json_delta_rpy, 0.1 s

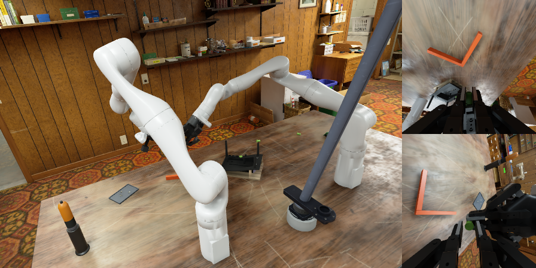R 513 243 170, -10 78 -62, 23 63 74, 23. L 511 287 162, -7 -51 -86, 99 5 -11, 10. Camera -446 567 708, 82 -37 -44, -45 -89 -9

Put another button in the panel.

{"right": {"grip": 0.00}, "left": {"grip": 0.00}}
